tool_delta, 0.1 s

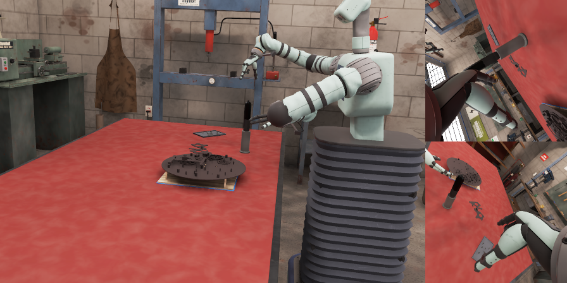R 189 189 2062, 0 100 0, -82 0 -57, 61, tips 13 -10 103, 13 89 104, 5 37 62. L 205 343 1669, -87 34 -36, 38 1 -92, 81, tips 12 10 103, 18 -89 104, 3 -89 105. Base. Camera 501, 1 25 97, 100 -5 0

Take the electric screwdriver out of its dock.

R500500500500500500500t500500500i500500500m500500500 L515468472518486513500t500500500i500501500m500500500 B500500500
